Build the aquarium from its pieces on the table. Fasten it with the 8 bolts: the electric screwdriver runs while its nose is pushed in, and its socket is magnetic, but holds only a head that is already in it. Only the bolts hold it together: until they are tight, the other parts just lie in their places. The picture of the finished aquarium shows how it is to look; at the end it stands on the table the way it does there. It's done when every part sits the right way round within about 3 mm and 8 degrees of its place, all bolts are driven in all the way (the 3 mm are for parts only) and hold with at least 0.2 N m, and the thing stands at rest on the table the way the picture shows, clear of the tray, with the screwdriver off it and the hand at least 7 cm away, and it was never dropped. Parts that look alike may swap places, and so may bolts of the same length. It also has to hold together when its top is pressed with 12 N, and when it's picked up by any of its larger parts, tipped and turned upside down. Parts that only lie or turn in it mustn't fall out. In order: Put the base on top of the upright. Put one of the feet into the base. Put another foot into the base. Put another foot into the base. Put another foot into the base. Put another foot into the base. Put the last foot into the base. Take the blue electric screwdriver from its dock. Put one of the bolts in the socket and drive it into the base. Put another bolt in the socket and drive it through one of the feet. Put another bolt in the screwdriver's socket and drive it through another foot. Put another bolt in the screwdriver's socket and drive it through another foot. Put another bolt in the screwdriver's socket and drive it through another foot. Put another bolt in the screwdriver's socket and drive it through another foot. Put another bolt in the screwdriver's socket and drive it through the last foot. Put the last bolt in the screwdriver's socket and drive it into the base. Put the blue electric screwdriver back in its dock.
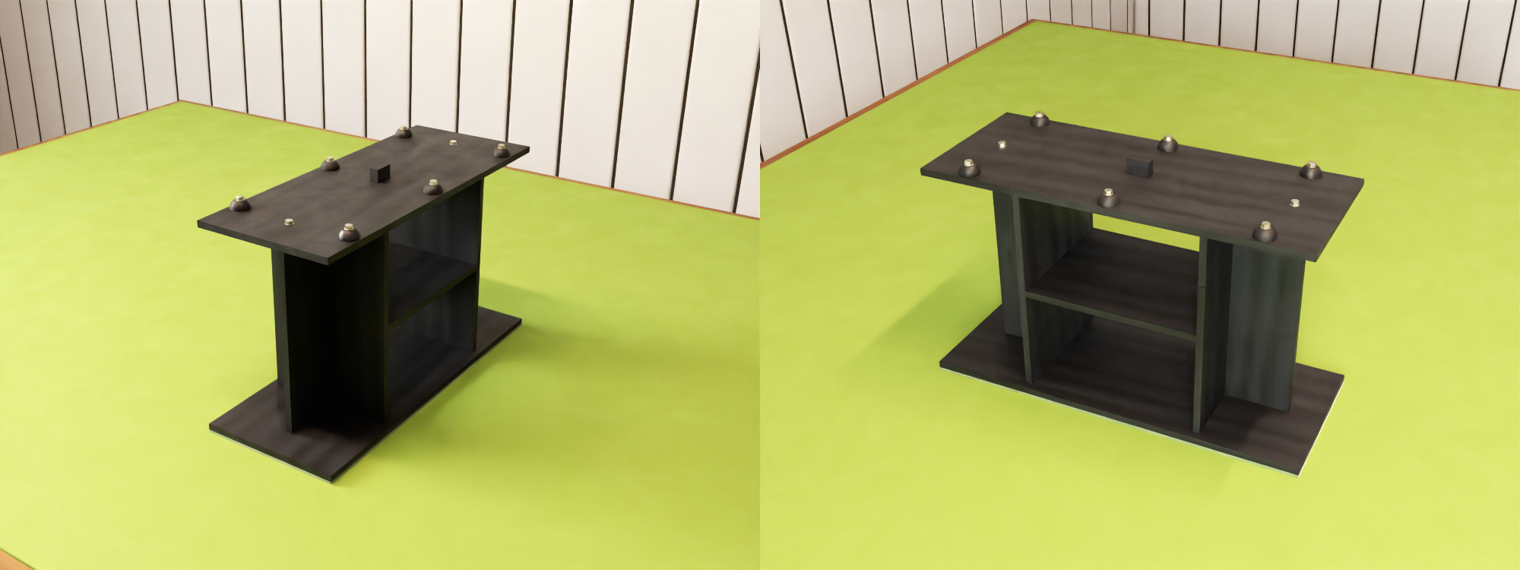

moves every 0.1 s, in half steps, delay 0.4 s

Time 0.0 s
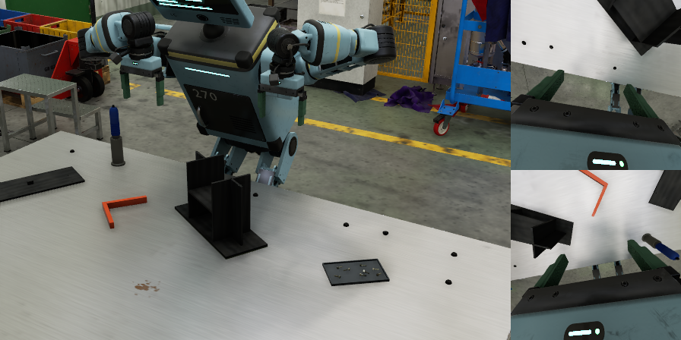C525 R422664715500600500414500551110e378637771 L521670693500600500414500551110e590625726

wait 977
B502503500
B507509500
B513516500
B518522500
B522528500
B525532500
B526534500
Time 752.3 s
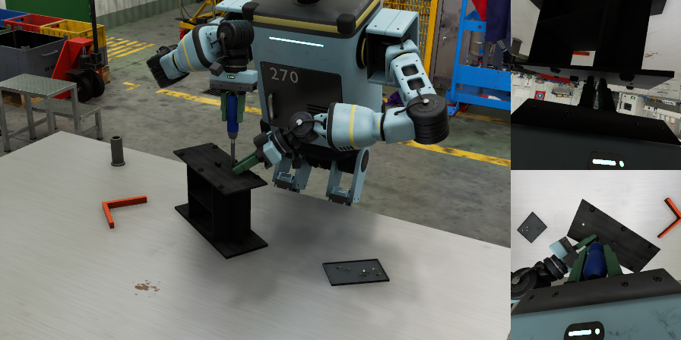C525 R487657658496599487404500529029e441638714 L489692659418557500499500400009e608646636

L569506447510426469500
L567512448515422471500
L567512450519424472500
L568510452524424475500
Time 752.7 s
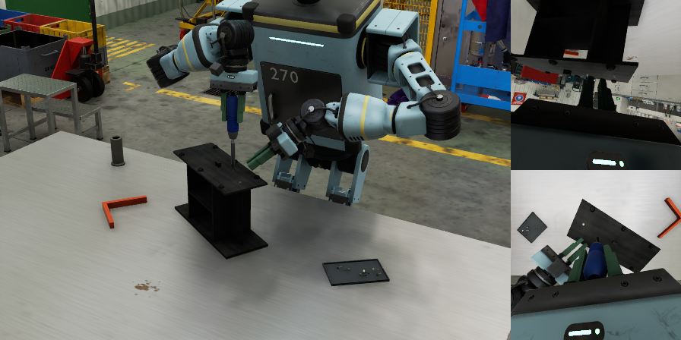C525 R488657658496599487404500529029e441638714 L502686653426565481525500403009e614643636

R502494500 L567510456526424478500
R506478499e499472496 L565514460527424482500
R517466495e502446491 L562520463530422486500
R547470480e520430480 L557526468531422492500
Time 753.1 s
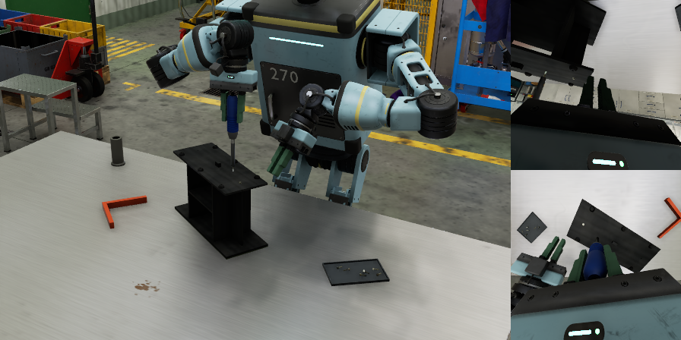C525 R487657658496599487404500529029e441638714 L517689642460581458573500432009e610642635

R570482472e537430472 L553536471534424495500
R566494474e540444476 L550546474533424500500
R549500480e530460486 L544548477532424506500
R526508489e515476493 L538548478531424510500
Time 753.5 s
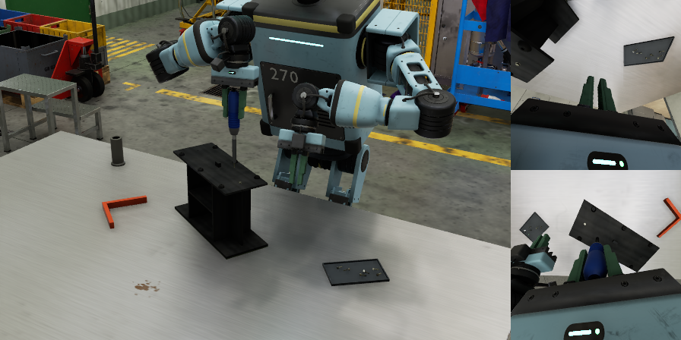C525 R490652657496599487404500529029e443629711 L531692634493593463598500482009e610644635

R511512496 L536548478529424515500
R502510500e498492502 L534548477526426519500e555516520
R500506500 L533546473521426524500
R500504500 L533546473517426525500
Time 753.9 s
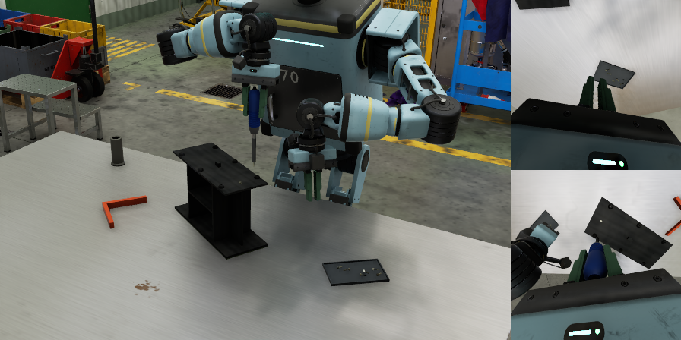C525 R502651652496599487404500529029e449620708 L540700629506599484595500532009e614647637

L531550473516426527500
R500500500 L530548467512424530500
L532550465509424533500
L530558465502428532500
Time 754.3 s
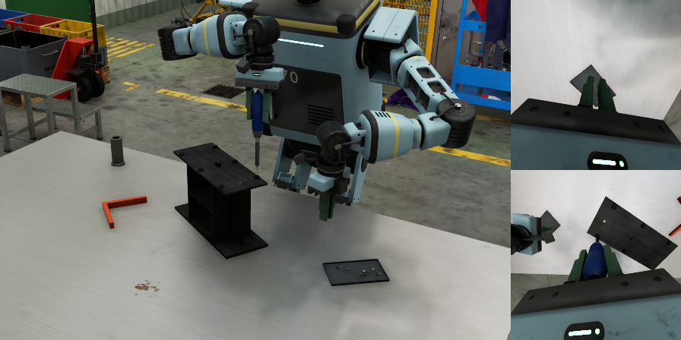C525 R503654651496599487404500529029e449619708 L548712623492599506557500582009e628652643

L527564470497438527500
L517558482497464517500
L507548493498486509500
L500536498498496502500e494508499
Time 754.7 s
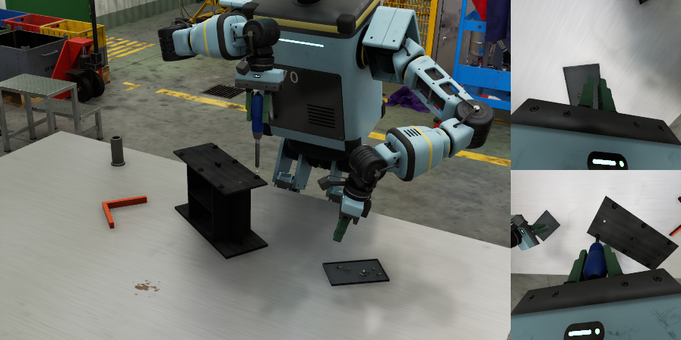C525 R503654651496599487404500529029e449619708 L555723616467594502504499600009e642655651

L498524500
L498512500
L500510502
L502506500
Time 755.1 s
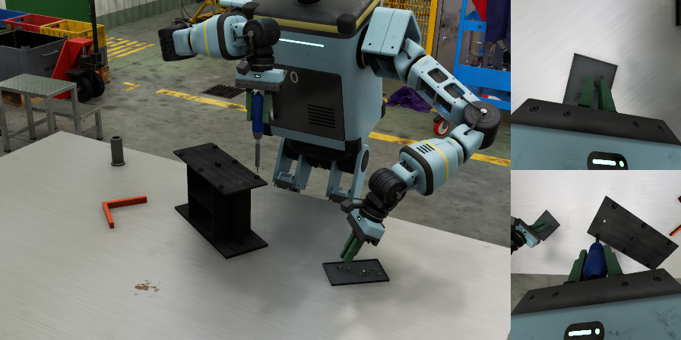C525 R503654651496599487404500529029e449619708 L558735613457590492480499598009e644658654

L500504500
L500502500
hold
hold
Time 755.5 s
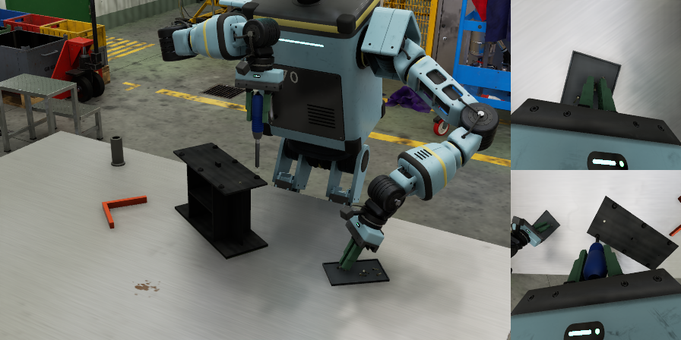C525 R503654651496599487404500529029e449619708 L558737613457590492480499598009e643659654

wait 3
Re504514497
Re509538492
Re514554489
Re518556490
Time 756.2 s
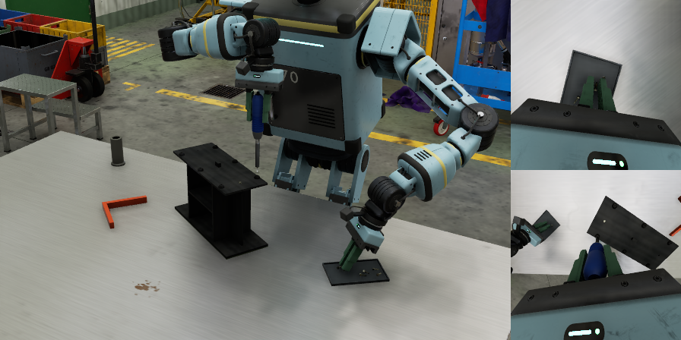C525 R503654651496599487404500529029e449619708 L558738613457590492480500598009e643659654

Re523554491
Re521544494
hold
hold
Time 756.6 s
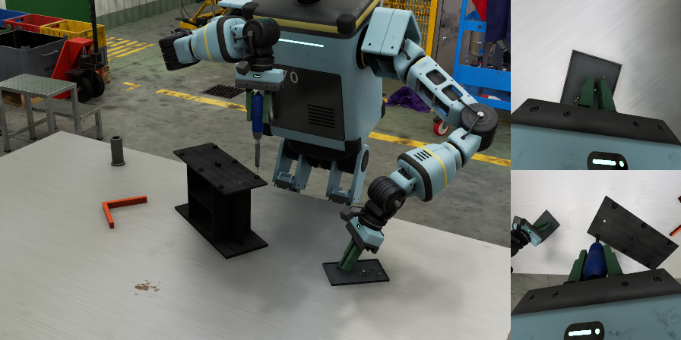C525 R503654651496599487404500529029e452629706 L558738613457590492480499598009e643659654

hold
hold
hold
hold
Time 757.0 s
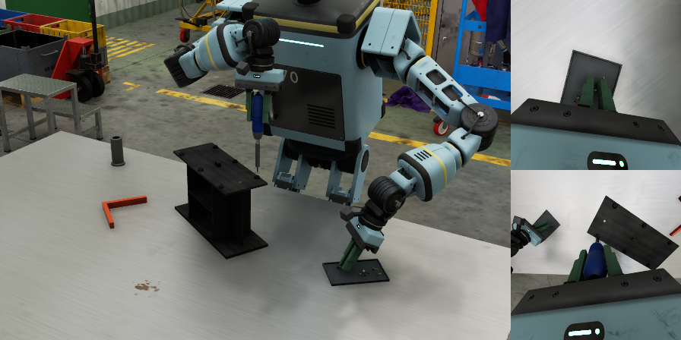C525 R503654651496599487404500529029e455635705 L558738613457590492480500598009e643659654

hold
hold
hold
hold
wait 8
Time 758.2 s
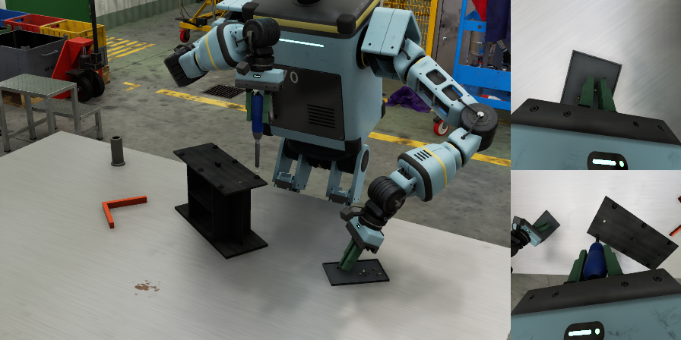C525 R503654651496599487404500529029e455635705 L558738613457590492480500598009e643659654

hold
hold
hold
hold
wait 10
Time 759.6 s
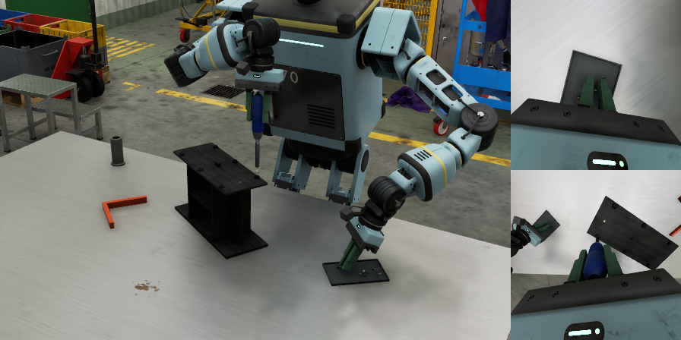C525 R503654651496599487404500529029e455635705 L558738613457590492480500598009e643659654

hold
hold
hold
hold
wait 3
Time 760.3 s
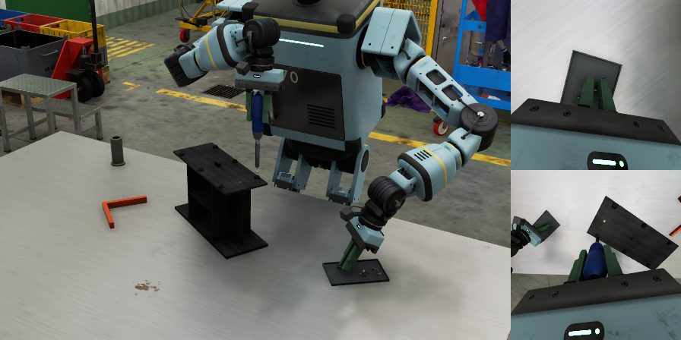C525 R503654651496599487404500529029e455635705 L558738613457590492480500598009e643659654

hold
hold
hold
hold
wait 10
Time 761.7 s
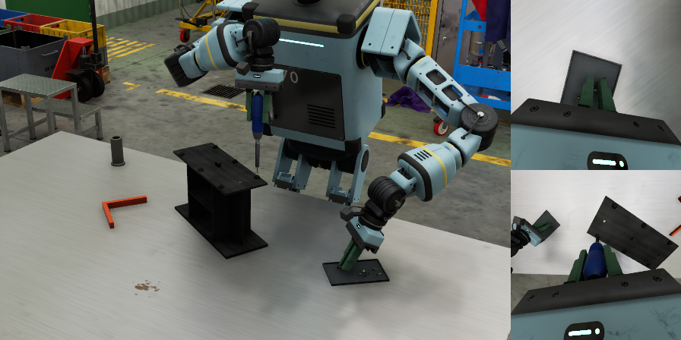C525 R503654651496599487404500529029e455635705 L558738613457590492480500598009e643659654

hold
hold
hold
hold
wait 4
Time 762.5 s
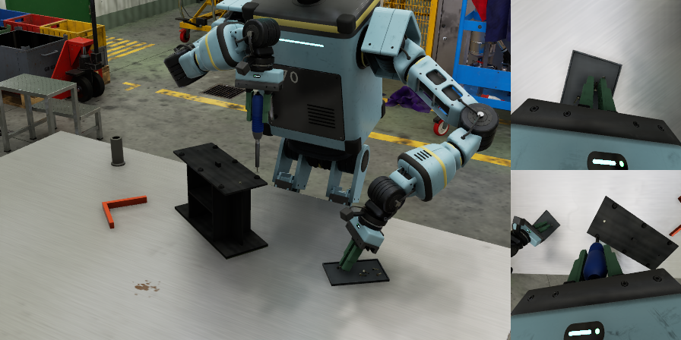C525 R503654651496599487404500529029e455635705 L558738613457590492480500598009e643659654

hold
hold
hold
hold
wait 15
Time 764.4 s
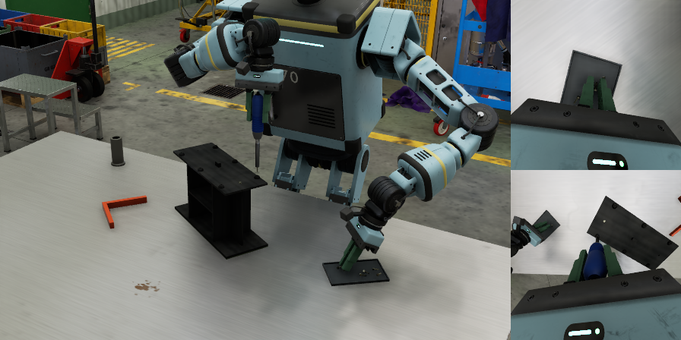C525 R503654651496599487404500529029e455635705 L558738613457590492480500598009e643659654

hold
hold
hold
hold
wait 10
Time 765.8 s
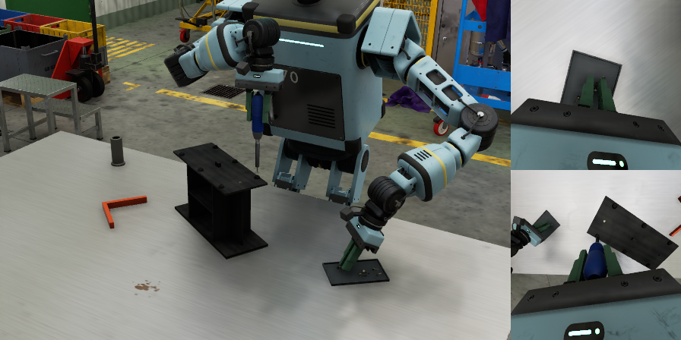C525 R503654651496599487404500529029e455635705 L558738613457590492480500598009e643659654

hold
hold
hold
hold
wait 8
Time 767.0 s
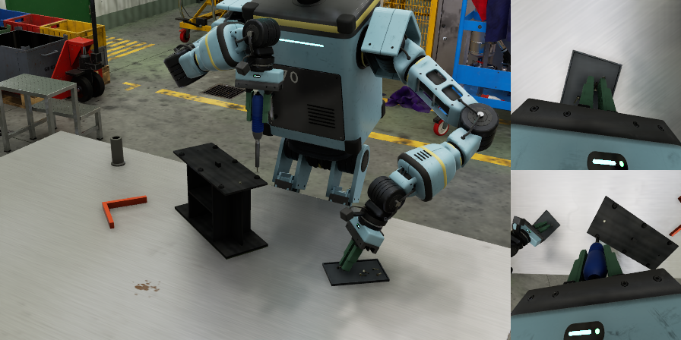C525 R503654651496599487404500529029e455635705 L558738613457590492480500598009e643659654

hold
hold
hold
hold
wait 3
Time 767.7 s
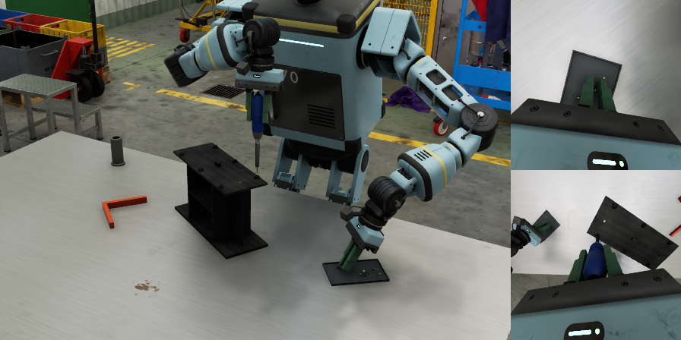C525 R503654651496599487404500529029e455635705 L558738613457590492480500598009e643659654

hold
hold
hold
hold
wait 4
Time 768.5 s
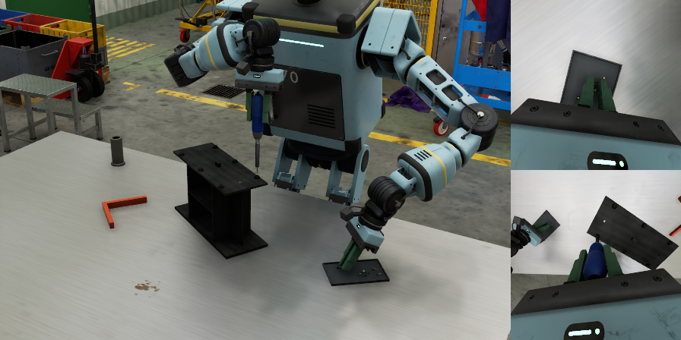C525 R503654651496599487404500529029e455635705 L558738613457590492480500598009e643659654

hold
hold
hold
hold
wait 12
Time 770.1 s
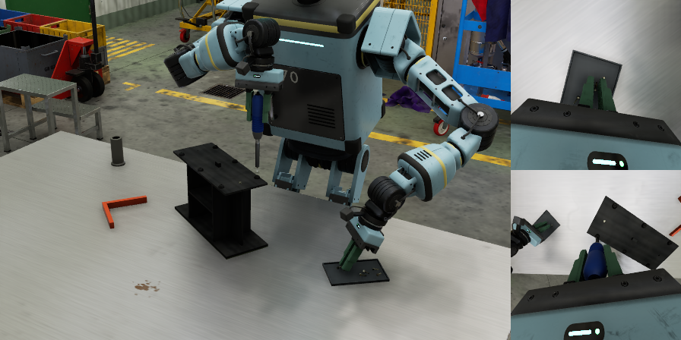C525 R503654651496599487404500529029e455635705 L558738613457590492480500598009e643659654

hold
hold
hold
hold
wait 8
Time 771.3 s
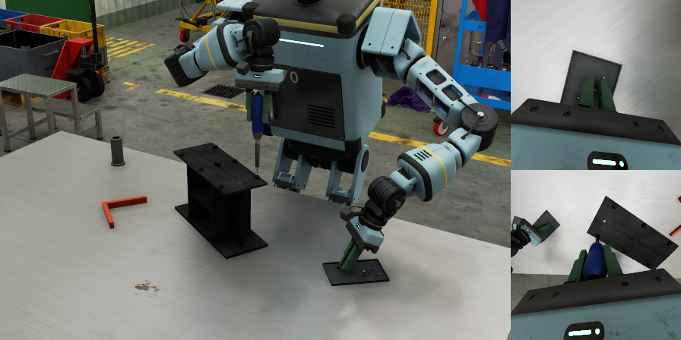C525 R503654651496599487404500529029e455635705 L558738613457590492480500598009e643659654

hold
hold
hold
hold
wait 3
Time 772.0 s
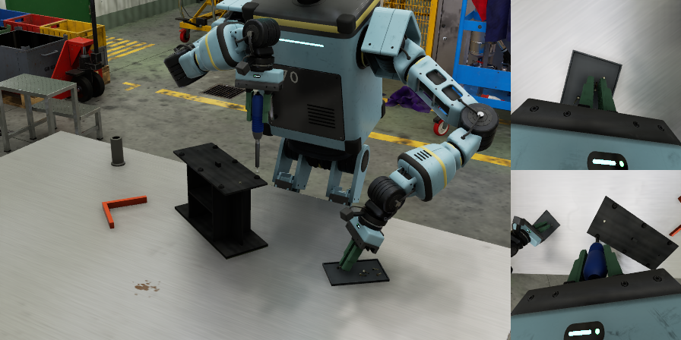C525 R503654651496599487404500529029e455635705 L558738613457590492480500598009e643659654

hold
hold
hold
hold
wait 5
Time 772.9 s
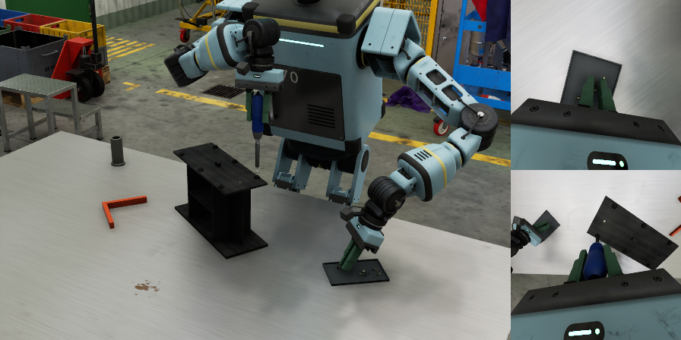C525 R503654651496599487404500529029e455635705 L558738613457590492480500598009e643659654

hold
hold
hold
hold
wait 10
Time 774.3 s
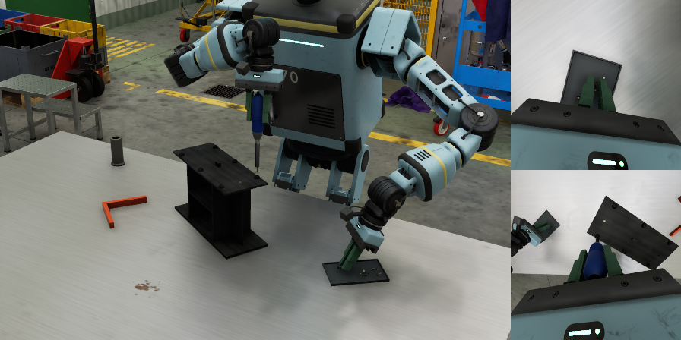C525 R503654651496599487404500529029e455635705 L558738613457590492480500598009e643659654

hold
hold
hold
hold
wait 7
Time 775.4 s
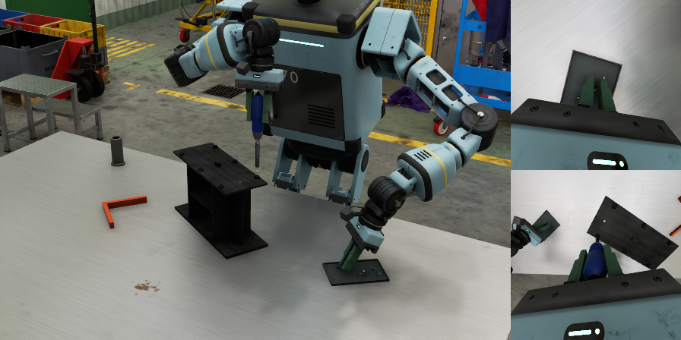C525 R503654651496599487404500529029e455635705 L558738613457590492480500598009e643659654

hold
hold
hold
hold
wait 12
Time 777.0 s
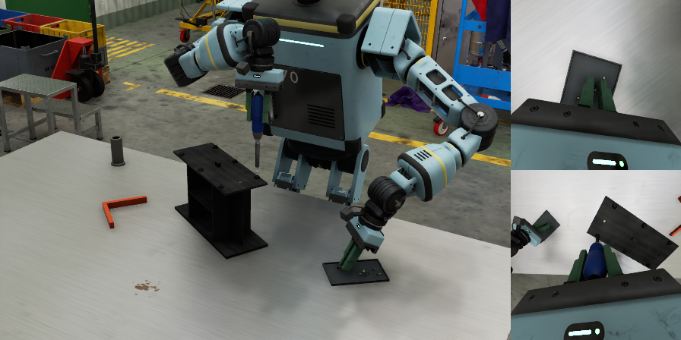C525 R503654651496599487404500529029e455635705 L558738613457590492480500598009e643659654

hold
hold
hold
hold
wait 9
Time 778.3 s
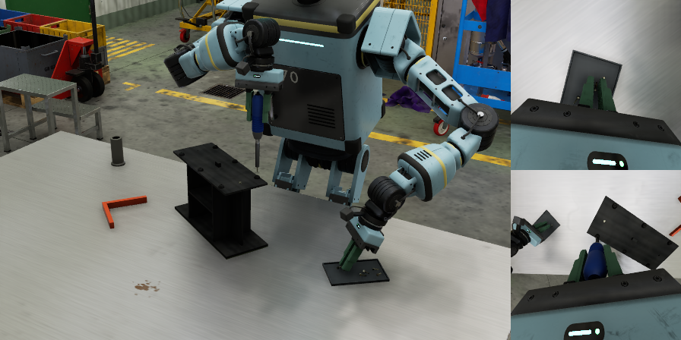C525 R503654651496599487404500529029e455635705 L558738613457590492480500598009e643659654

hold
hold
hold
hold
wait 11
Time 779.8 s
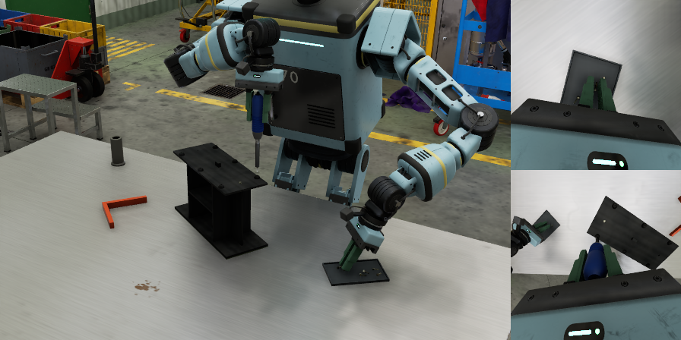C525 R503654651496599487404500529029e455635705 L558738613457590492480500598009e643659654

hold
hold
hold
hold
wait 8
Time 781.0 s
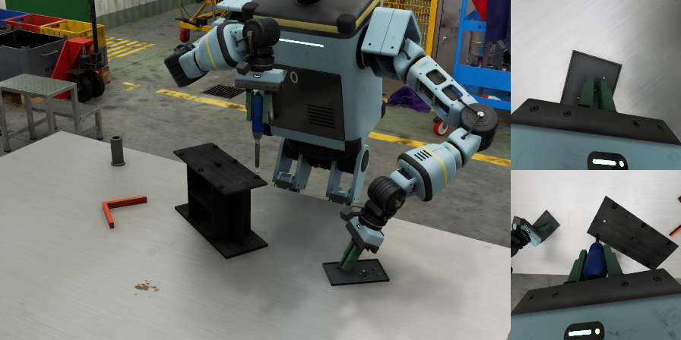C525 R503654651496599487404500529029e455635705 L558738613457590492480500598009e643659654

hold
hold
hold
hold
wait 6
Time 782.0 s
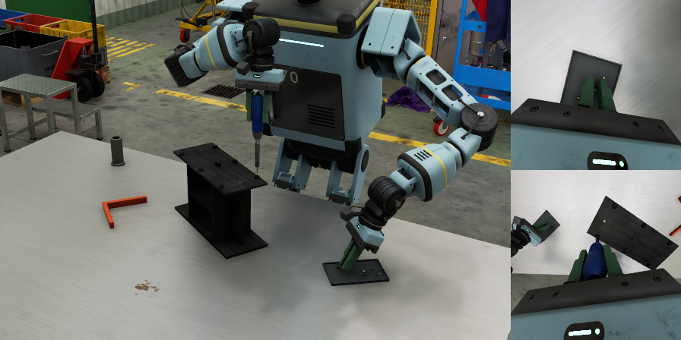C525 R503654651496599487404500529029e455635705 L558738613457590492480500598009e643659654

hold
hold
hold
hold
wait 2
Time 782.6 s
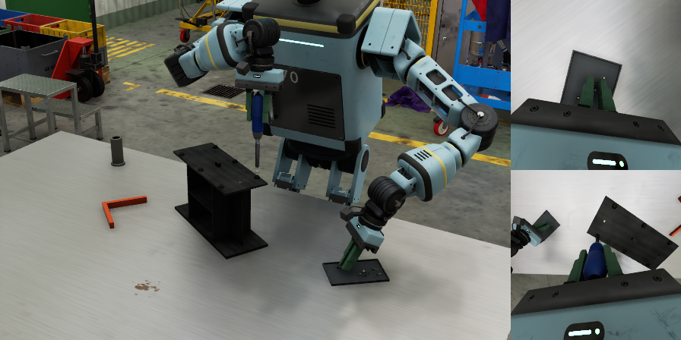C525 R503654651496599487404500529029e455635705 L558738613457590492480500598009e643659654

hold
hold
hold
hold
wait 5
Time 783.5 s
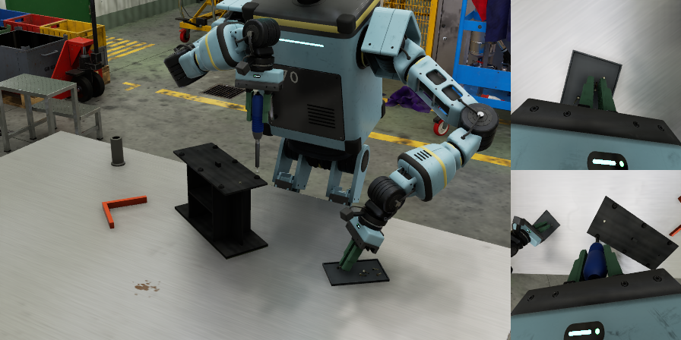C525 R503654651496599487404500529029e455635705 L558738613457590492480500598009e643659654

hold
hold
hold
hold
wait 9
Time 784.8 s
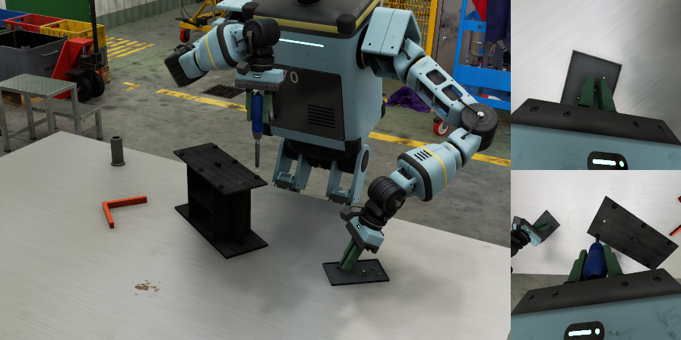C525 R503654651496599487404500529029e455635705 L558738613457590492480500598009e643659654

hold
hold
hold
hold
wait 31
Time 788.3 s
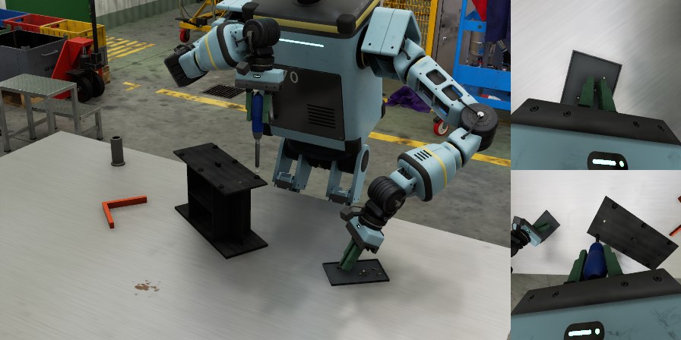C525 R503654651496599487404500529029e455635705 L558738613457590492480500598009e643659654

hold
hold
hold
hold
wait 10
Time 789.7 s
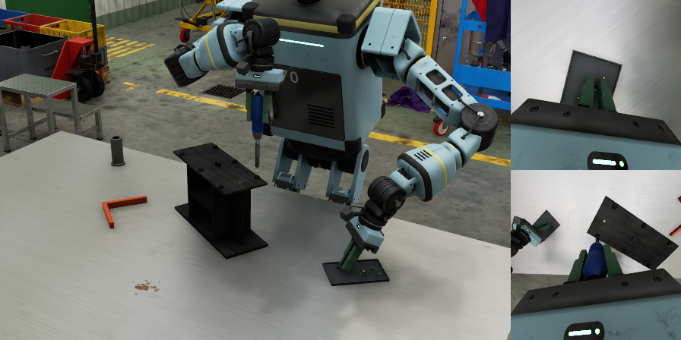C525 R503654651496599487404500529029e455635705 L558738613457590492480500598009e643659654

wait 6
R500500500
hold
R500502500
hold
hold
R500500500
R500502500
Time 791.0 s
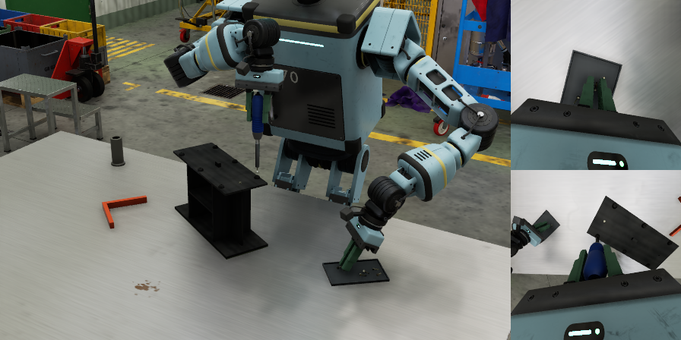C525 R503655651496599487404500529029e455635705 L558738613457590492480500598009e643659654

hold
hold
R500500500
R500502500
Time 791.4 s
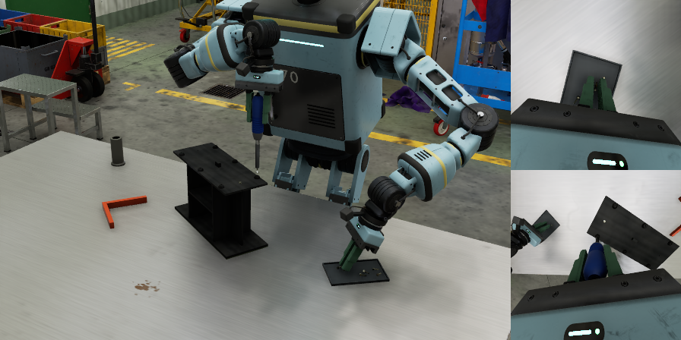C525 R503655651496599487404500529029e455635705 L558738613457590492480500598009e643659654

hold
hold
R500500500
hold
R500502500
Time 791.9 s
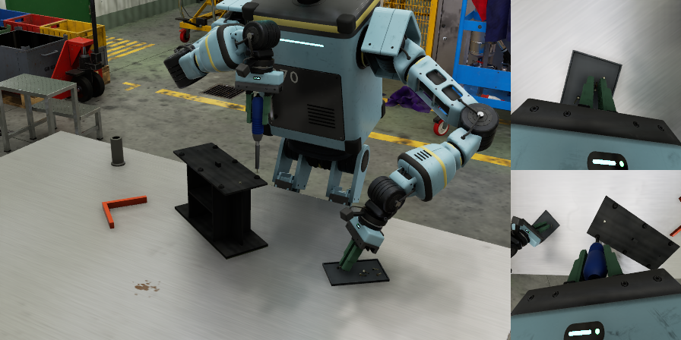C525 R503656651496599487404500529029e455635705 L558738613457590492480500598009e643659654

R500502500
hold
R500500500
R500500500
R500502500
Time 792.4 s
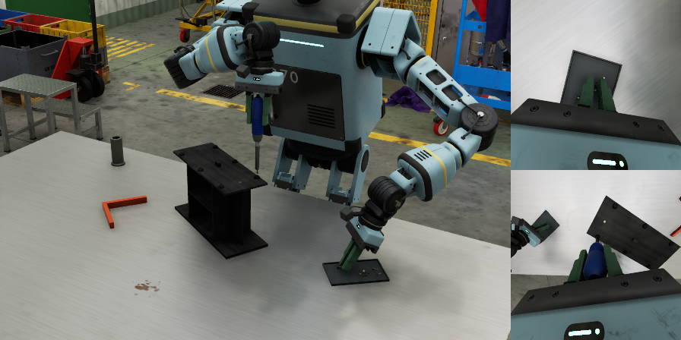C525 R503656651496599487404500529029e455636706 L558738613457590492480500598009e643659654

hold
R500500500
R500500500
hold
R500500500
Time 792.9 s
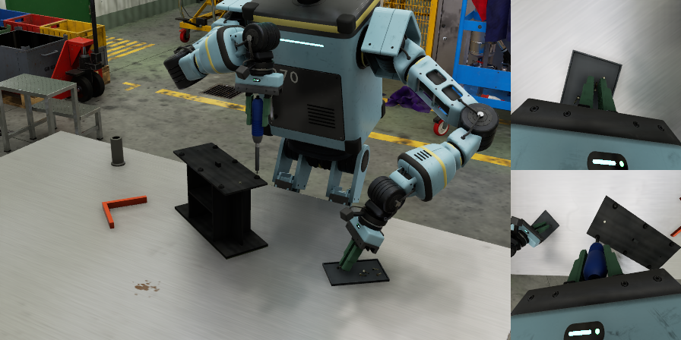C525 R503657651496599487404500529029e455636706 L558738613457590492480500598009e643659654

R500500500
R500502500
hold
R500500500
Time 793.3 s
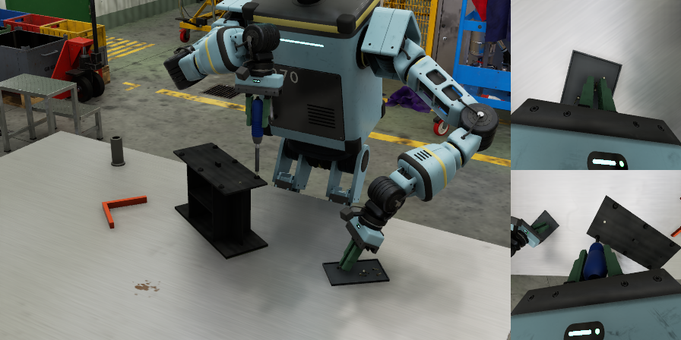C525 R503657651496599487404500529029e455636706 L558738613457590492480500598009e643659654

R500500500
hold
R500500500
R500500500
hold
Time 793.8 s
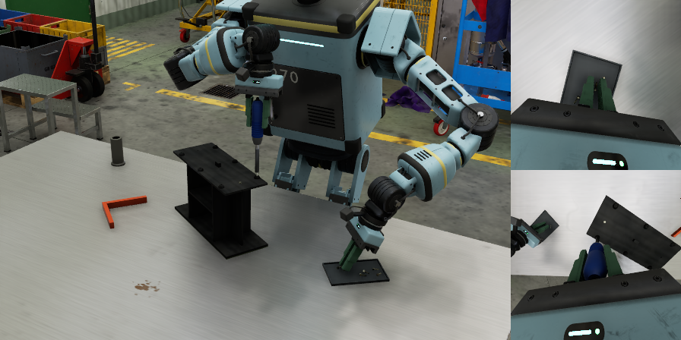C525 R503658651496599487404500529029e454637706 L558738613457590492480500598009e643659654

R500500500
hold
hold
Re508514498
hold
